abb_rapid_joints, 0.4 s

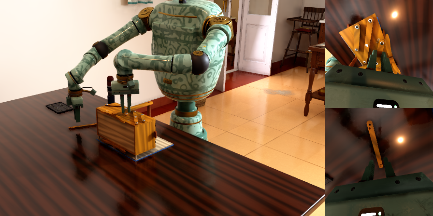R joints 62 27 -72 62 90 -93 84, 548 -225 52, 0 -1 -100, 37 93 -1, 27. L joints 77 25 -77 81 -144 113 71, 527 133 195, 0 1 -100, 80 -59 -1, 13. Torso joints 370. Base. Camera 1433 1273 757, -65 -67 -36, -72 70 1
T_ROB_R: MoveAbsJ [61.6,26.6,-71.7,62.2,90.1,-93.0,83.7], vmax, fine, tool0;
T_ROB_R: g_MoveTo 27.3;
T_ROB_L: MoveAbsJ [77.2,25.2,-77.3,81.4,-143.8,112.5,70.8], vmax, fine, tool0;
T_ROB_L: g_MoveTo 13.3;
Set_torso [369.6];
Set_base [0.0,0.0,0.0];

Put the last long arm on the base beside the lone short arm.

T_ROB_R: MoveAbsJ [60.5,25.5,-71.7,59.4,88.5,-90.6,81.0], vmax, fine, tool0;
T_ROB_L: MoveAbsJ [75.6,26.0,-77.2,82.4,-144.2,111.3,71.8], vmax, fine, tool0;
T_ROB_L: g_MoveTo 0.0;
